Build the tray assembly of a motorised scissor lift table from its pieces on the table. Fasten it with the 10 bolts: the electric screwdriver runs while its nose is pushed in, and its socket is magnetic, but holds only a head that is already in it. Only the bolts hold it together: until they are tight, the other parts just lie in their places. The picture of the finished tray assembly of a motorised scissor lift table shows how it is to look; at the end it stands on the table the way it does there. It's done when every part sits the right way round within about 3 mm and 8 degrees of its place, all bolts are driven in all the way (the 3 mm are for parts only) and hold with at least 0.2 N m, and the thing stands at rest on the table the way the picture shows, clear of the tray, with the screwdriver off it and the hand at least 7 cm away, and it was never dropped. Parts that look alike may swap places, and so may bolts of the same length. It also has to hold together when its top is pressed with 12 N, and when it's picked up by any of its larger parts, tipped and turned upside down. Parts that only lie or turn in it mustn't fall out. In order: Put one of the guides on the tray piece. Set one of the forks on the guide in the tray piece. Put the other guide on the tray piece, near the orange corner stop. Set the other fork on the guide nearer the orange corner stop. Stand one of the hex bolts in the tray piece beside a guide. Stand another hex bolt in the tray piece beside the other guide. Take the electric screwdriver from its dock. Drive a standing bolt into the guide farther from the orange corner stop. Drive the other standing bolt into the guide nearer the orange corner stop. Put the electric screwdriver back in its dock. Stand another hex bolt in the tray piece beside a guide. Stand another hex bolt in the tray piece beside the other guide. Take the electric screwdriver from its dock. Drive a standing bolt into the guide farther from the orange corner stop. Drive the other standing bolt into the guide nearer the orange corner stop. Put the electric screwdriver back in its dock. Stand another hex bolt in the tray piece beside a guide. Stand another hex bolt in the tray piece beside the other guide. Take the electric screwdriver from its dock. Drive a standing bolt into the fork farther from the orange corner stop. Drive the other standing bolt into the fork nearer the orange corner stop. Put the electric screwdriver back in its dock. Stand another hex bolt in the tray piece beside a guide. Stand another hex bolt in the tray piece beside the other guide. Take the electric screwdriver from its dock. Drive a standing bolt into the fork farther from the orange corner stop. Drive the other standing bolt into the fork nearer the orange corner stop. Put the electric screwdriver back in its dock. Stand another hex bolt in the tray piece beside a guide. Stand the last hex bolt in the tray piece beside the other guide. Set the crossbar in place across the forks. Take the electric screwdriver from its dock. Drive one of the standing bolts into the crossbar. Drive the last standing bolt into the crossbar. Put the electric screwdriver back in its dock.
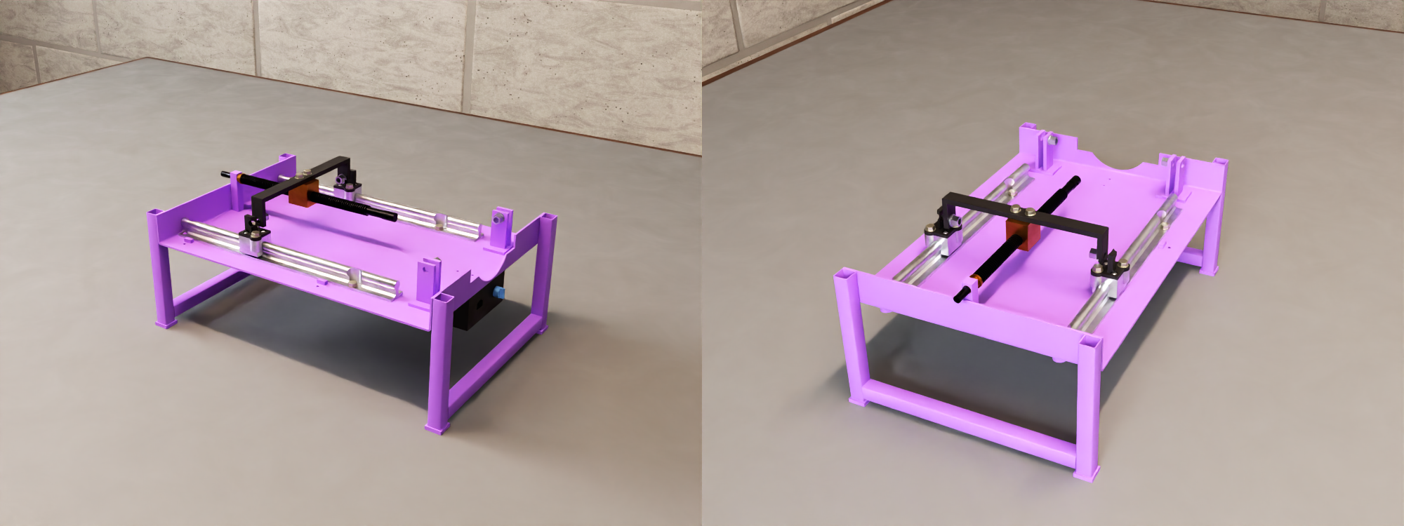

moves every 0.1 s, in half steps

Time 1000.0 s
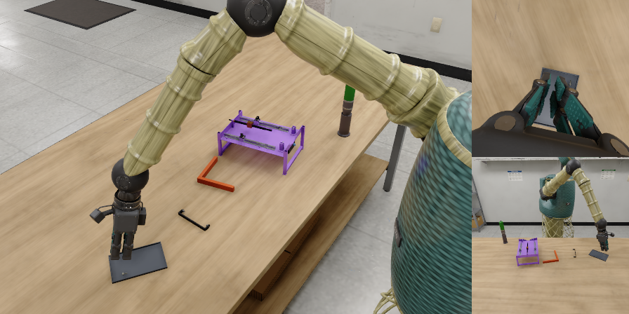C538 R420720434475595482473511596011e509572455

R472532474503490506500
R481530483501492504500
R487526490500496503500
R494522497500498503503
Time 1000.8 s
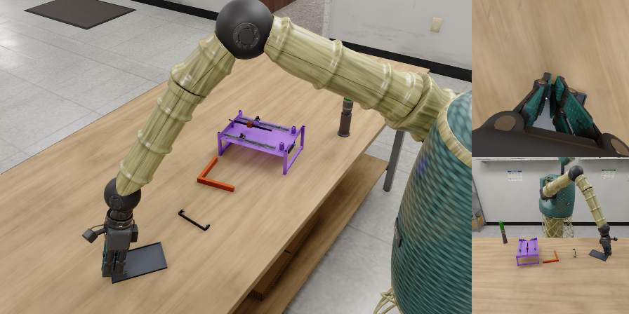C538 R414729429474595481466509594010e504581454

hold
hold
hold
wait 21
R501502499
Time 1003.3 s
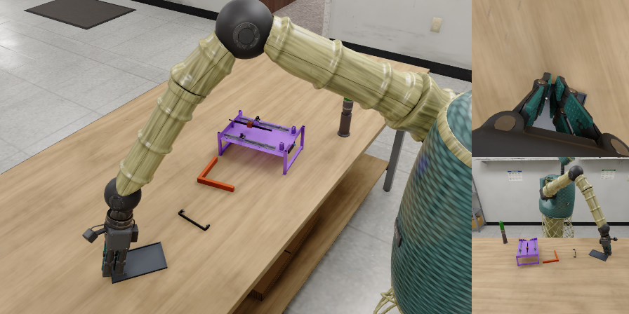C538 R415729429474595481466509594010e504581454

R504504499
R504506499
R500506500
R500506500
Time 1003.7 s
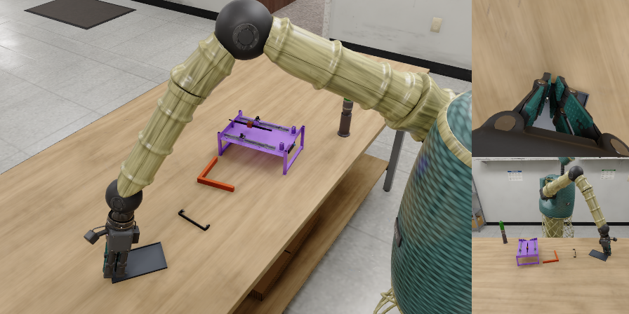C538 R415730429474595481466509594010e503582454

R500508500
R500508500
R500506500
R503504500
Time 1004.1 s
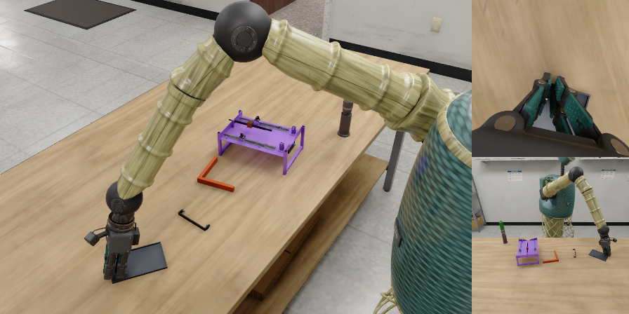C538 R415732429474595482466509594010e503583454

R500498500
R501498499
hold
hold
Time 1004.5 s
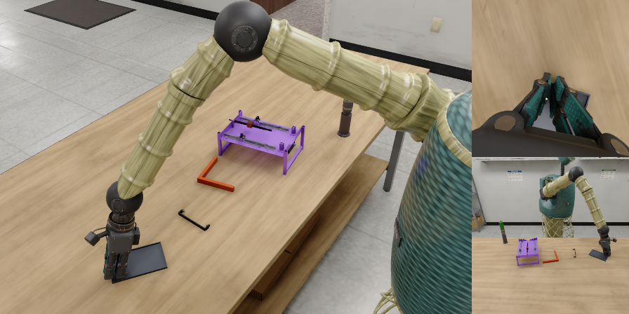C538 R415732429474595482466509594010e503583454

hold
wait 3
R500500500500500500490
hold
hold
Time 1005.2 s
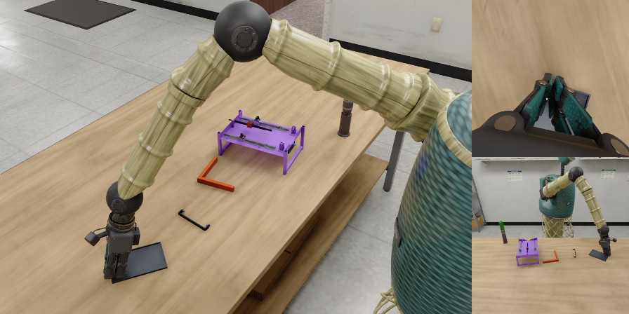C538 R415732429474595482466509594006e503583454

hold
hold
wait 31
R501498499
R500494497
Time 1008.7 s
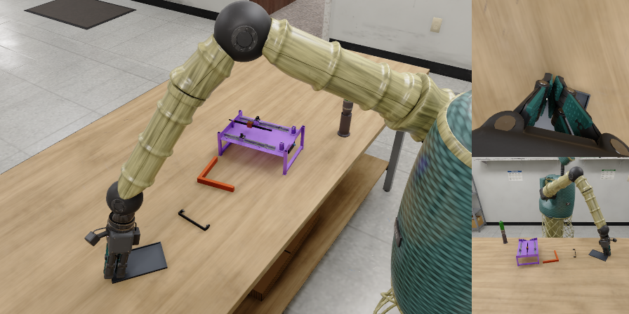C538 R415732429474595482466509594006e503583454

R500486500
R501480501
R507474504500496500500
R515470513501492499500
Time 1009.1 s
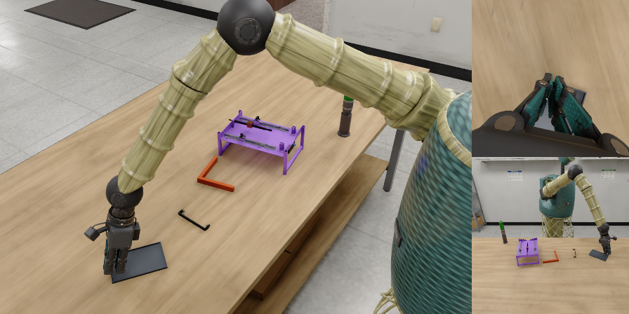C538 R416727430474595481464509593006e505579455

R524464522501488496500
R533458529503484494500
R540454536503478494500
R551452545503472494500
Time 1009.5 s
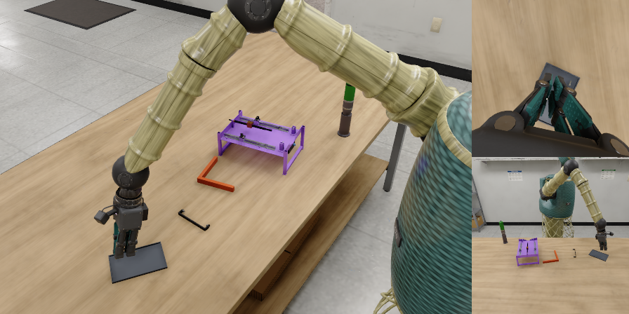C538 R423719436479596480454508589006e510571462

R560454554504466493500
R567456558503462492500
R567458558502460490500
R564458561500460492500
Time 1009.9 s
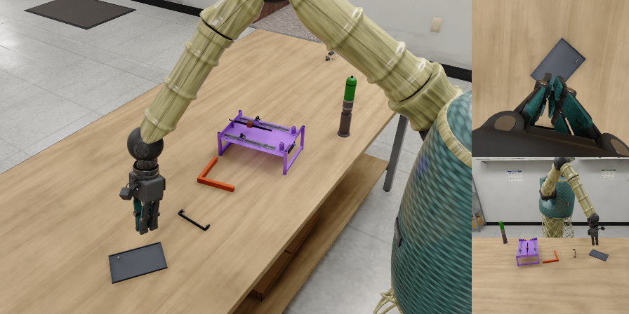C538 R439708450491597478429510570006e519562478

R562464565500460492500
R567470566497460491500
R569472566497460491500
R571474568497460491500e548488573
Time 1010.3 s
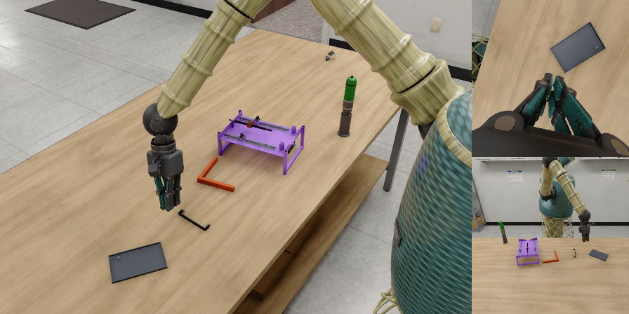C538 R454701464503597475412514546006e530558496

R571474568496460493500
R571476565493460493500
R569478566493460493500
R571480571492460491500
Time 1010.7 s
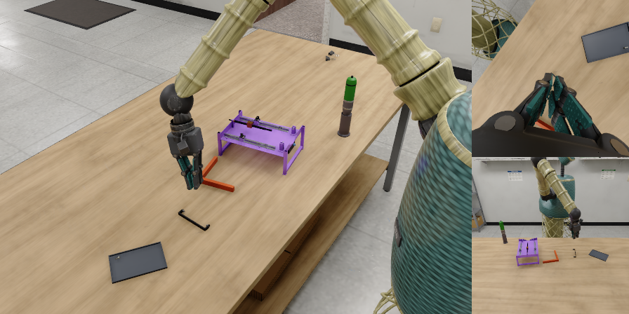C538 R470696479515595473403520517006e542557513

R565480573490460493500
R561484575489460494500
R555486577489462494500
R549486580487462493500
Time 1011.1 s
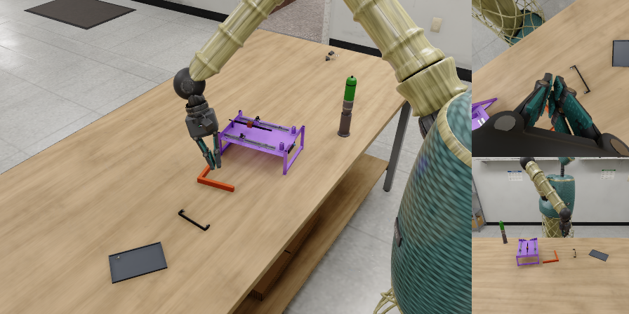C538 R483692495527592471404523486006e555560530

R551486582487460493500
R555488580486462494500
R561488578483464494500
R566494572483464494500
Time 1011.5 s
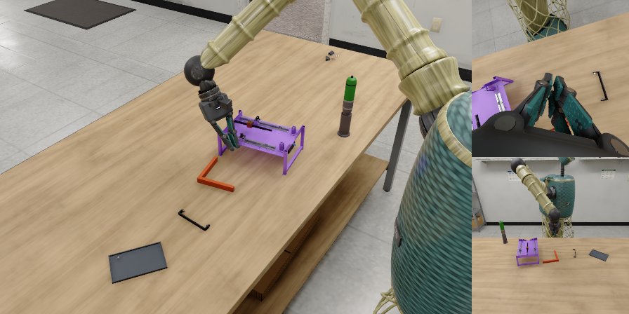C538 R495690513538587469412523457006e567567543

R572500566482462495500
R577502562480464494500
R581504558480466494500
R585508557479464495500
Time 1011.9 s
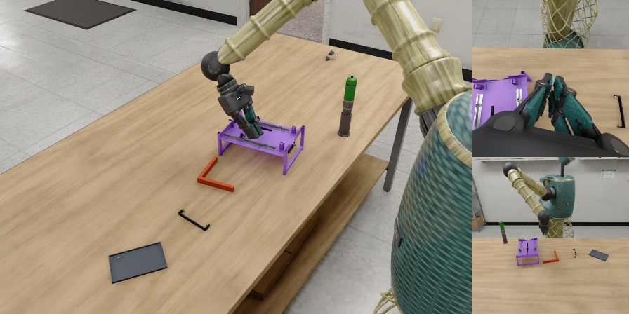C538 R513690526548581467428516433006e581574555

R584512553479466495500
R580516545479470495500
R570520538482474495500
R559524532485478495500
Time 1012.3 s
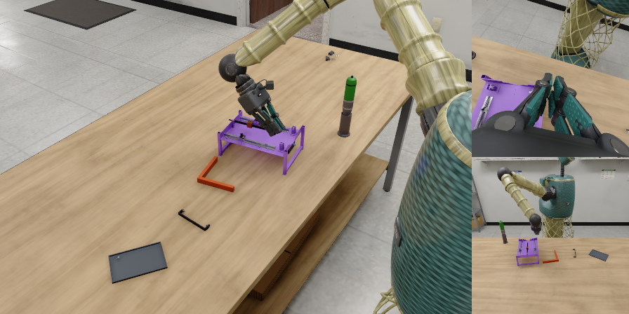C538 R529694535557575467444506417006e595583563

R546526528487482496500
R534526520490488498500
R522524515493492498500
R513522507
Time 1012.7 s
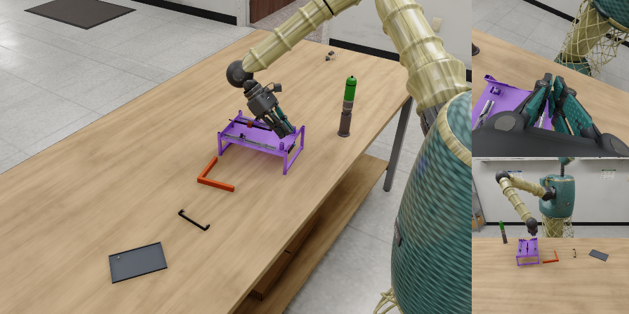C538 R536700540561572466451500413006e599589567

R506518503500498500500
R501512499
R501506499
hold
